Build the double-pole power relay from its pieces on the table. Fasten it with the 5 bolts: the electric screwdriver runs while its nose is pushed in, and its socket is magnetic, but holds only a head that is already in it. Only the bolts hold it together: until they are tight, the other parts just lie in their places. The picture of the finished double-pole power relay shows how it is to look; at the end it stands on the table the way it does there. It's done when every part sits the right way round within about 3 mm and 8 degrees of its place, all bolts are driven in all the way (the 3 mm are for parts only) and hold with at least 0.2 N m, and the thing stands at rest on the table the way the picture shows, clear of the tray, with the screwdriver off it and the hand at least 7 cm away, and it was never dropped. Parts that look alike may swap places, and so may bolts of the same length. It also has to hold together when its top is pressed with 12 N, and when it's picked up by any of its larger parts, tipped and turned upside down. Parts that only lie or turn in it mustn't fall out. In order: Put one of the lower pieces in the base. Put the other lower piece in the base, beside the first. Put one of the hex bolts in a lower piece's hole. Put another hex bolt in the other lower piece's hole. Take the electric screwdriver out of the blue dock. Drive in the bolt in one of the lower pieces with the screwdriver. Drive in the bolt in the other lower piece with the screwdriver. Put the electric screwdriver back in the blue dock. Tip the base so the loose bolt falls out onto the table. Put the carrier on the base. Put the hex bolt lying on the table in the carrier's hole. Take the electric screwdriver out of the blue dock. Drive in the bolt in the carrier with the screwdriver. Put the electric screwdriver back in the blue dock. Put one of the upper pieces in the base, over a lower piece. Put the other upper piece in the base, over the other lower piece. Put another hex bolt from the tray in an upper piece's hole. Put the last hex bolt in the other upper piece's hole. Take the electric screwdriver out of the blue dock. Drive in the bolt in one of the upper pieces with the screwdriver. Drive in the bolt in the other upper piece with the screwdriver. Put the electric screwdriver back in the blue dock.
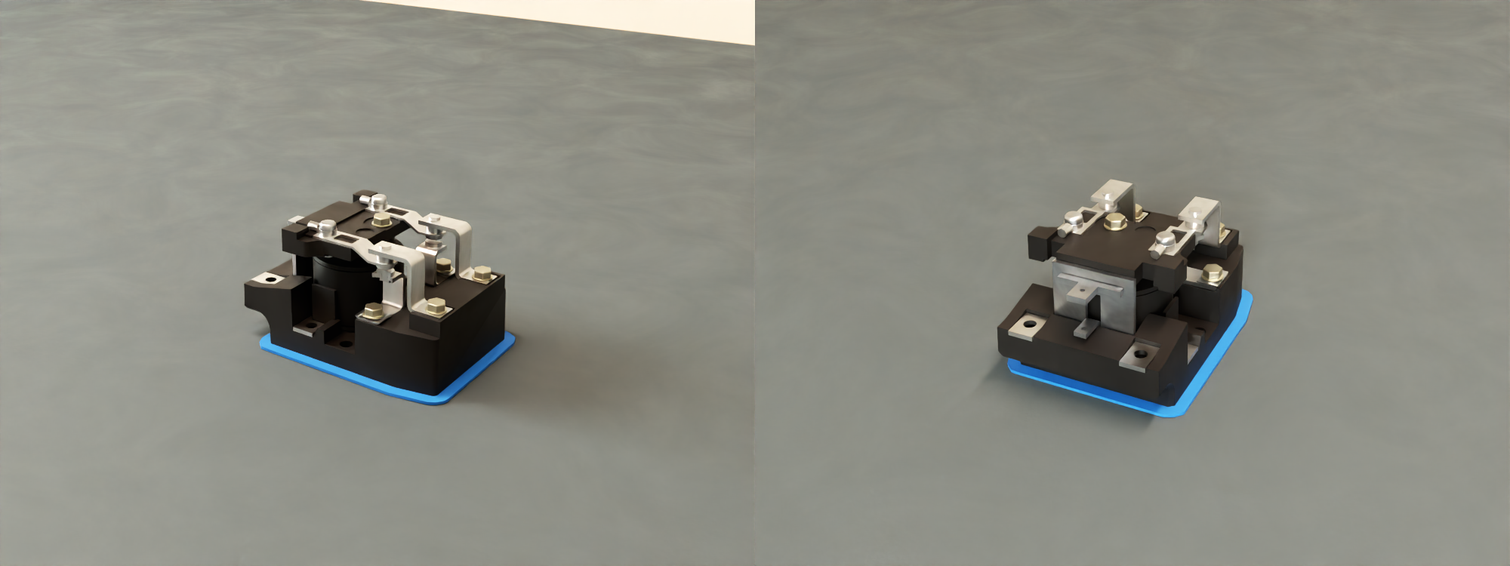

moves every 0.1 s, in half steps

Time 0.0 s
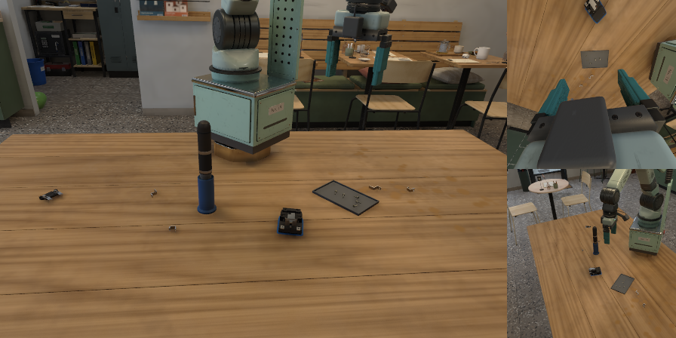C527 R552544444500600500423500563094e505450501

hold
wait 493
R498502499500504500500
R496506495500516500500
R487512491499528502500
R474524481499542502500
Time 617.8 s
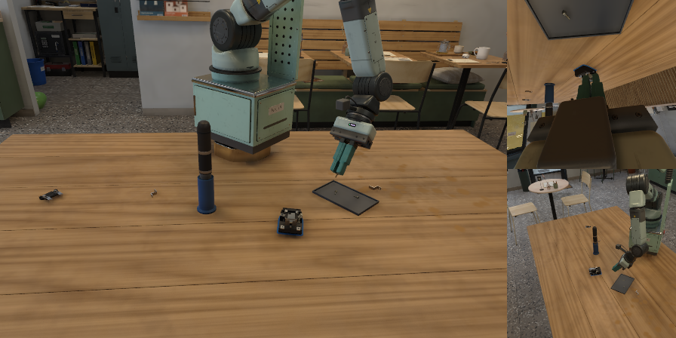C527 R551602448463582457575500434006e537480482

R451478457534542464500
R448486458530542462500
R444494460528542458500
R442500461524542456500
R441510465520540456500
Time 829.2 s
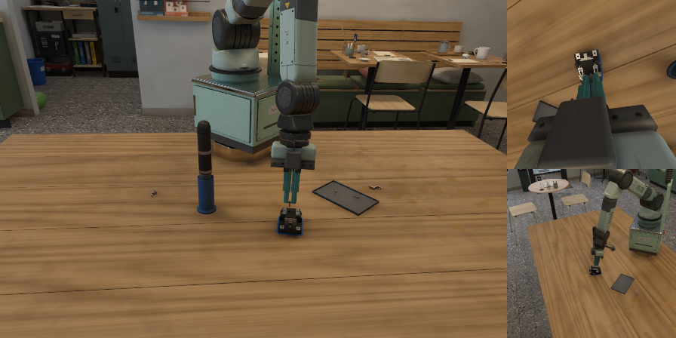C527 R522612429498598480401501513006e518479471

hold
R500504500
hold
R500504500
hold
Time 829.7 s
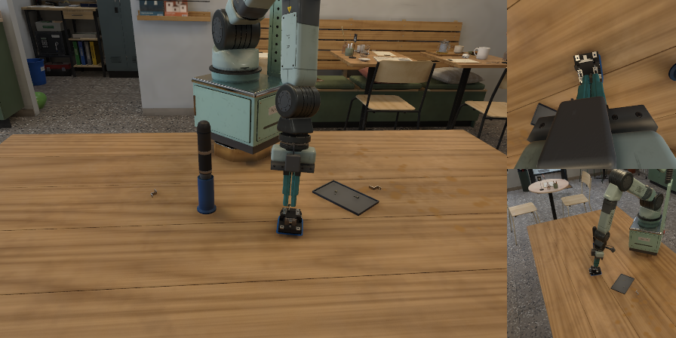C527 R522613429498598479401500513006e519480471

hold
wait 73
R500502500
hold
R502504501
R502504501
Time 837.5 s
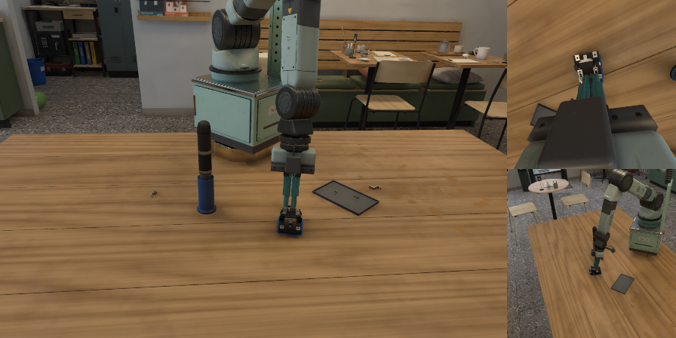C527 R522614429498598479401500513006e519480470

R502504501
R500502500
R500502500
R498504499
hold
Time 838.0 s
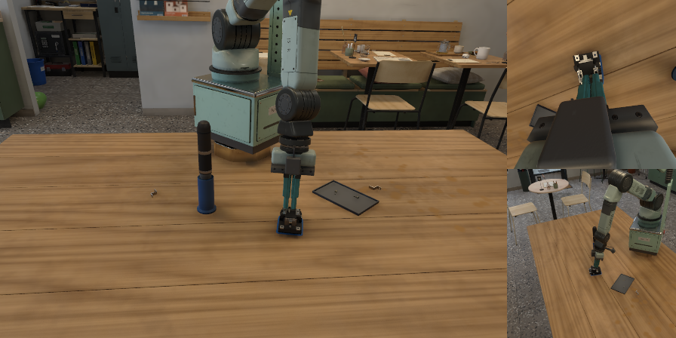C527 R522615429498598479401500513006e520481470

R500504500
R500504500
hold
R498502499
R500502500
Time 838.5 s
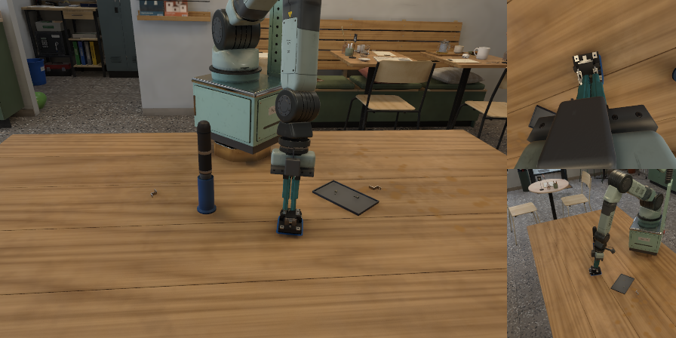C527 R522616429498598479401500513006e520482470

R500504500
hold
R500502500
R500500500
hold
hold
hold
hold
hold
hold
hold
R500502500
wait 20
R498502499
hold
R499502497
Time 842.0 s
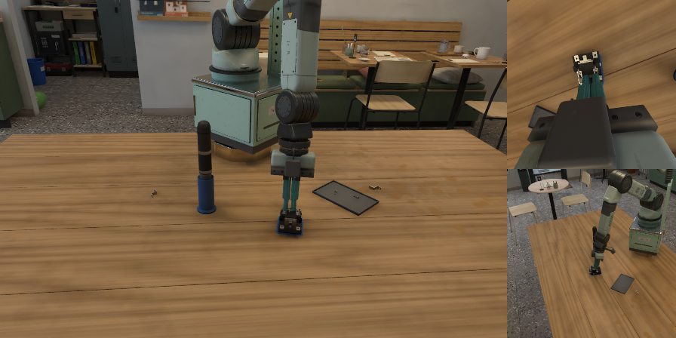C527 R522616429498598479401500513006e520482469

hold
hold
hold
hold
hold
hold
hold
hold
hold
hold
hold
hold
hold
hold
hold
hold
hold
hold
hold
hold
hold
hold
hold
hold
hold
R498502499
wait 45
R498502499500500500515
R498502499500500500504
hold
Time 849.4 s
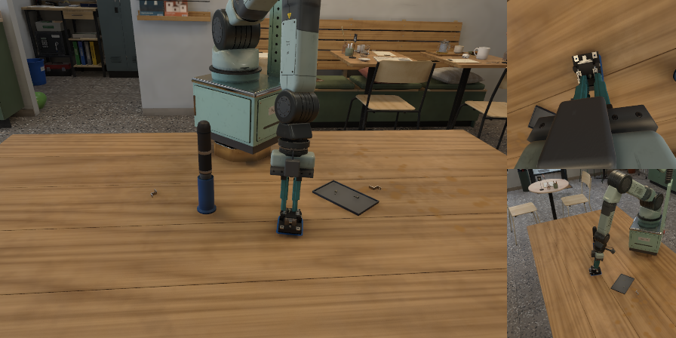C527 R522616429498598479401501513014e519482469

hold
hold
R502498501
R502498501500500500505
R500498500
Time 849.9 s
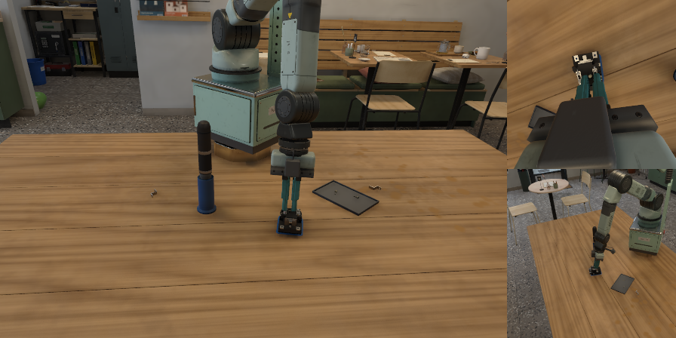C527 R522616429498598479401501513010e520482469

hold
hold
hold
hold
hold
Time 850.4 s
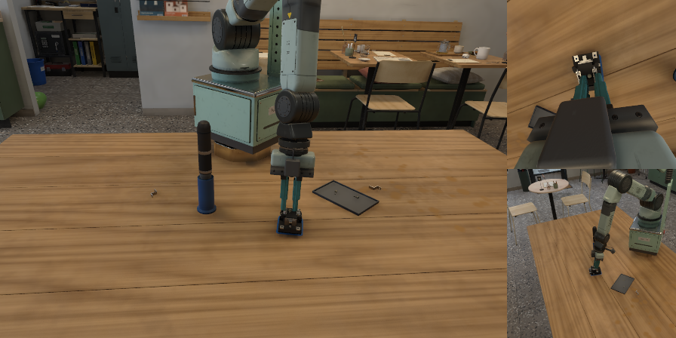C527 R522616429498598479401501513015e519482469

hold
hold
hold
hold
hold
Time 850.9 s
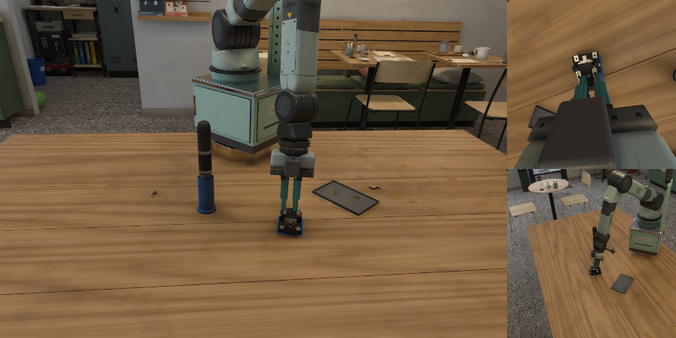C527 R522616429498598479401501513015e519482469

hold
hold
hold
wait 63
R500500500500500500496
hold
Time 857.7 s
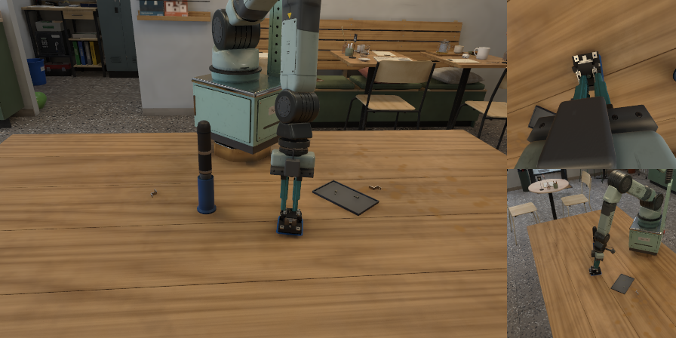C527 R522616429498598479401501513015e519482469

hold
R500500500500500500507
hold
hold
hold
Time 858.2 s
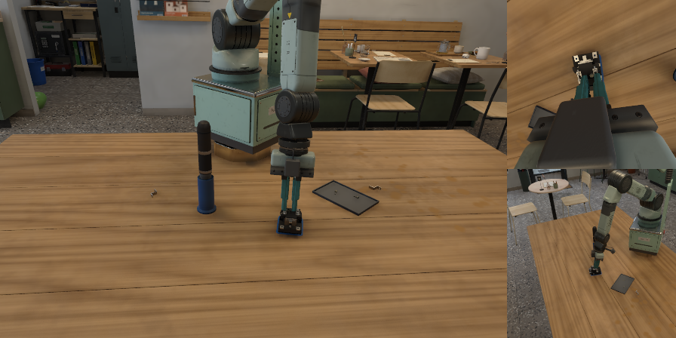C527 R522616429498598479401501513012e519482469

hold
R500500500500500500503
R500500500500500500503
R500500500500500500495
hold
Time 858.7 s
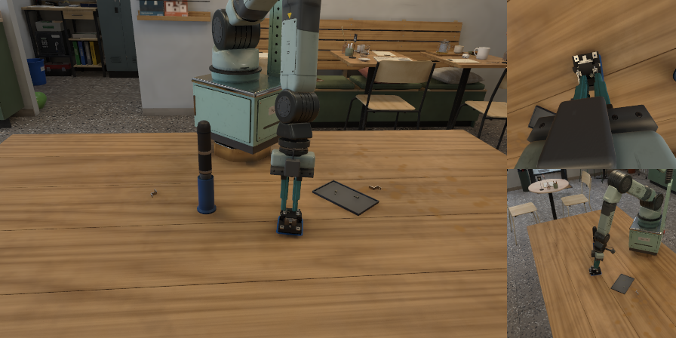C527 R522616429498598479401501513015e519482469

hold
hold
hold
hold
hold
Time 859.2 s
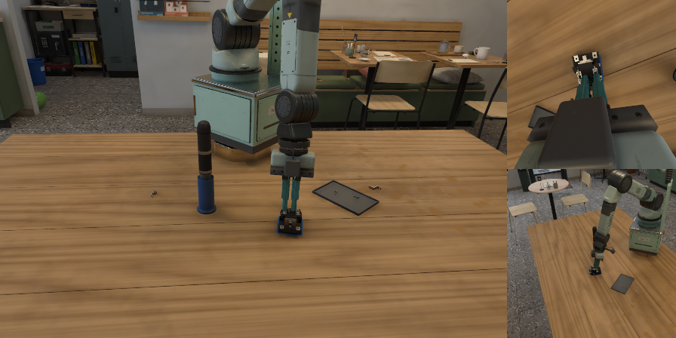C527 R522616429498598479401501513009e519482469

hold
hold
hold
hold
hold
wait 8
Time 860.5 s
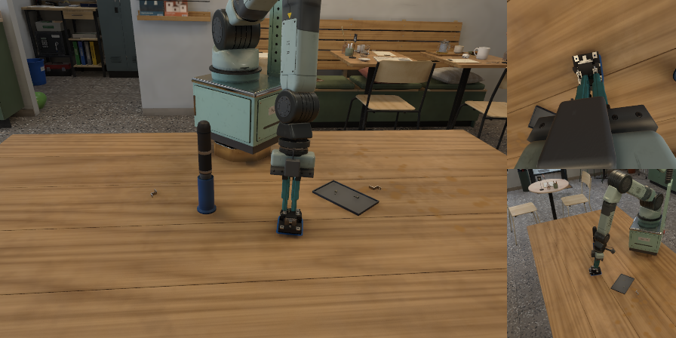C527 R522616429498598479401501513009e519482469

hold
hold
hold
hold
hold
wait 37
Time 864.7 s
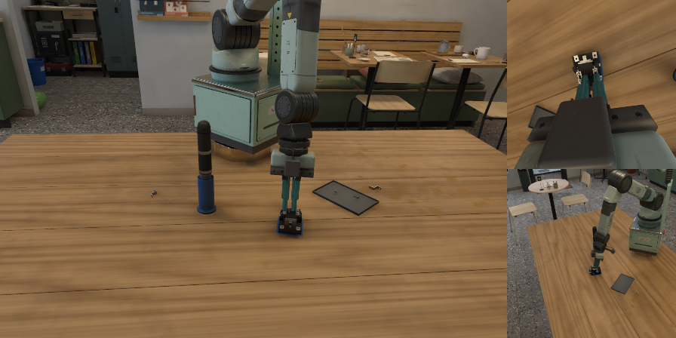C527 R522616429498598479401501513009e519482469

hold
hold
hold
hold
hold
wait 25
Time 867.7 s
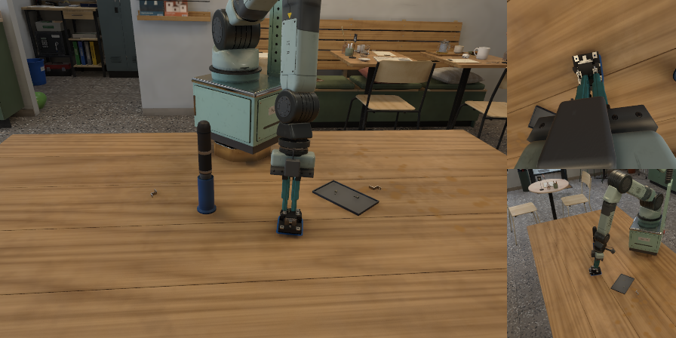C527 R522616429498598479401501513009e519482469

hold
hold
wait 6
R501500503
hold
hold
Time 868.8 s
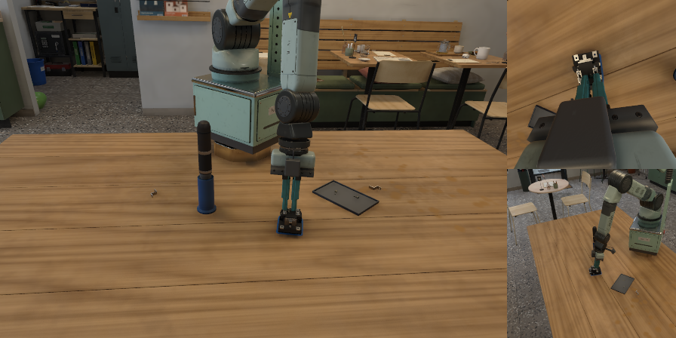C527 R522616429498598479401501513009e520482470

R499500502
hold
hold
hold
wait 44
R503500499
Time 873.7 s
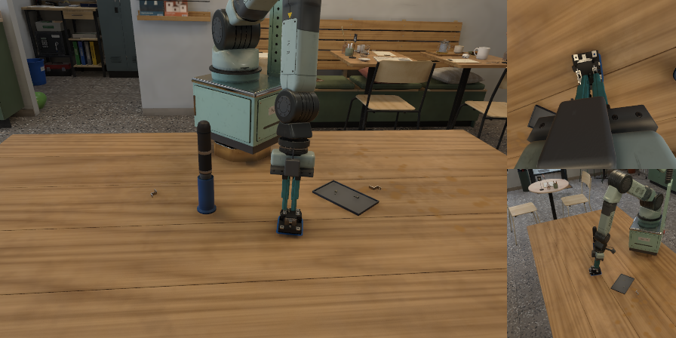C527 R522616429498598479401501513009e520482470

hold
hold
hold
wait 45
R500500500500500500497
hold
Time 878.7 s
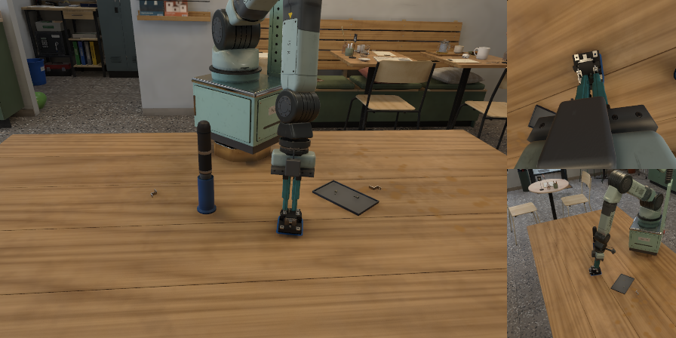C527 R523616429498598479401501513009e520482470

hold
hold
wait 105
R500500500500500500497
R500500500500500500506
hold
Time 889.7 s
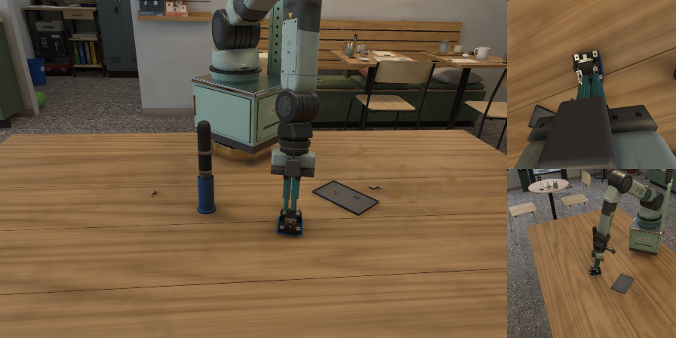C527 R523616429498598479401501513006e520482470

hold
R500500500500500500490
hold
hold
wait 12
R501498503
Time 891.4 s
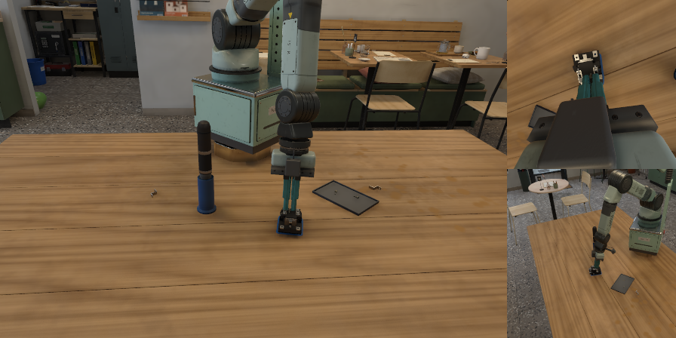C527 R523616429498598479401501513006e520482470

hold
R501496503
R501494503
R502492501
R500494500505500498500
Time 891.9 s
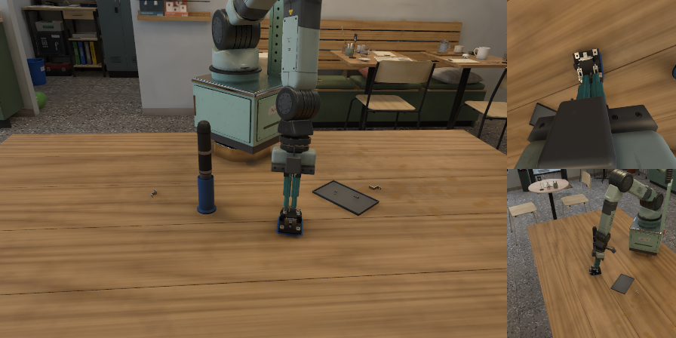C527 R523614430498598480401501513006e520481471

R501496498513500498500e470498488
R499496497518502496500
R501496498521500495500
R499496497521500495500
R499496497521500495500
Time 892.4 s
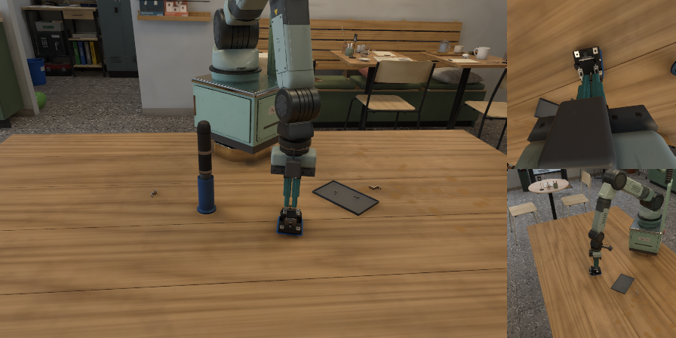C527 R523613429501600496401502513006e510481466

R498496499521500495500
R498496499521500495500
R499494497519500494500
R499496497519500494500
R501498498515500497500
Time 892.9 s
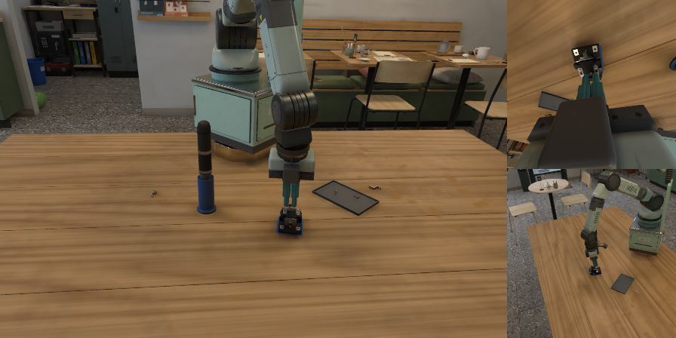C527 R523612429505599513401503514006e500486461

R500500500
hold
R497502501
hold
R500502500
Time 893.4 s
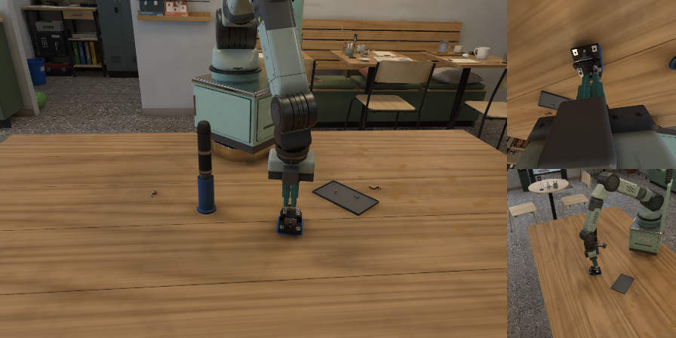C527 R522612429505598516401503514006e499487460

hold
hold
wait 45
R500500500500504500500
R500500500500512500500
R503500499500520500500
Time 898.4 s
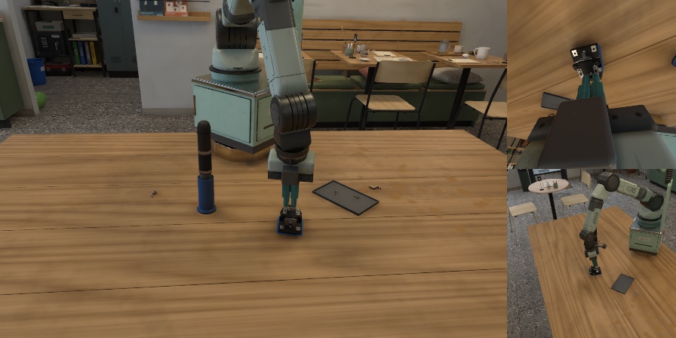C527 R523612429506599516402503519006e499487460

R503500499500528500500
R503498499500534500500
R502498501501536498500
R503500499500538500500
R504500497500538500500
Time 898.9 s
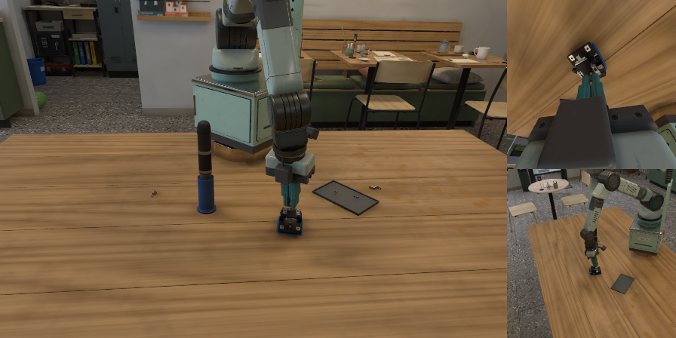C527 R523612429511598514412503547006e500486461

R504500497500536500500
R502500496500536500500
R503500499500534500500
R503500499500530500500
R501500498500526500500
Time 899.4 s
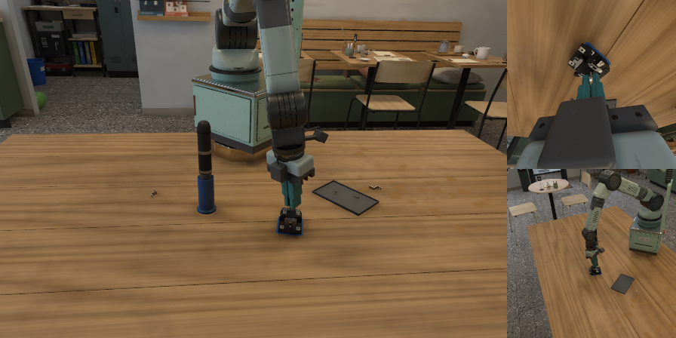C527 R524612428515598509433503574006e501485462

R501502498500520500500
R500502500500514500500
hold
R500500500
hold
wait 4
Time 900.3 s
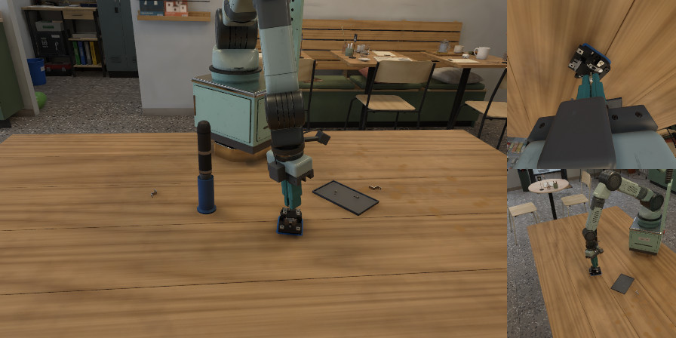C527 R524613428515598508439503580006e501484462

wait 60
R500500500497502496500
R500502500494502494500
R500504500493502496500
hold
R500502500
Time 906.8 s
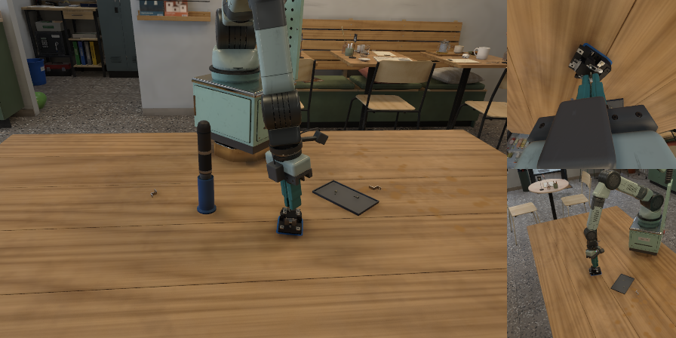C527 R524613428518598504441507580006e499484462

R498502499
hold
R500502500
R500504500
R500504500
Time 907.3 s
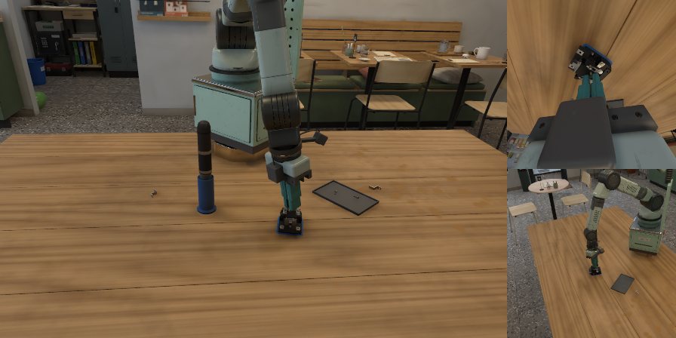C527 R524614428518598504441507580006e499484462

hold
hold
R499500497
hold
R499502497
R500502500
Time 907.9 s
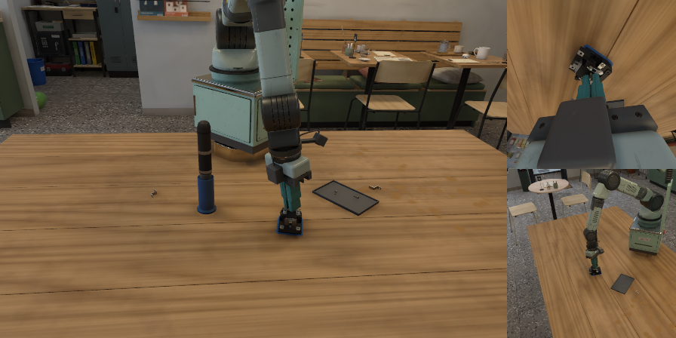C527 R524614427518598504441507580006e499485461

hold
hold
R498502499
hold
hold
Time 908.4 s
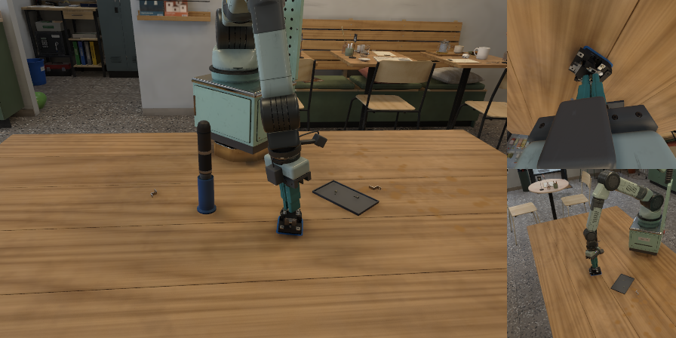C527 R524615427518598505441507580006e499485461

hold
hold
R499502502
hold
R500504500
hold
R500500500
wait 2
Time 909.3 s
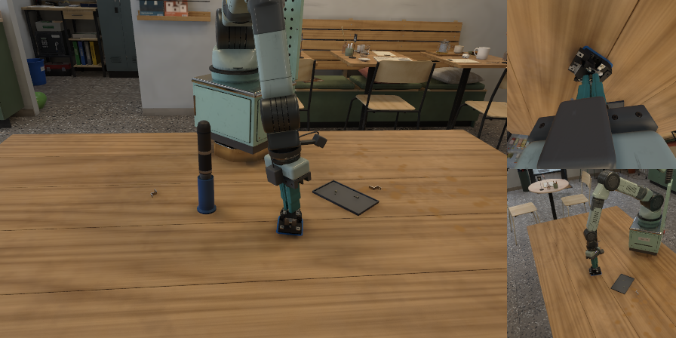C527 R524615428518598504441507580006e499485461

hold
hold
hold
hold
hold
R500502500
hold
hold
hold
hold
hold
hold
hold
hold
hold
hold
hold
hold
hold
hold
hold
hold
hold
hold
hold
hold
hold
hold
hold
R502502501
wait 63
R502502501501500498509
hold
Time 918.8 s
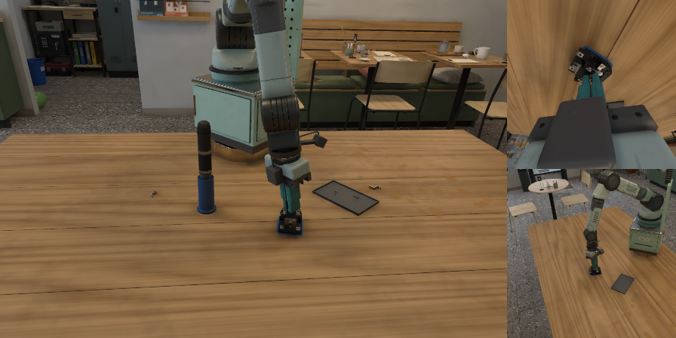C527 R524615428518598504441507580006e499485461

hold
hold
hold
hold
R502502501500500500514
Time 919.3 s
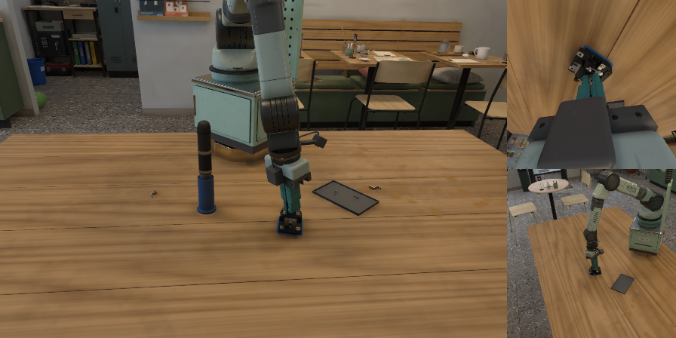C527 R524615428519598505441507580007e499486461

R502502501500500500503
hold
hold
hold
hold
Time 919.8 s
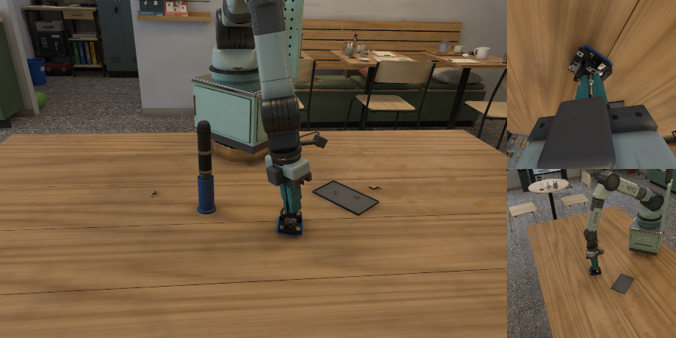C527 R524615428519598505441508580009e499486461

hold
hold
hold
hold
hold
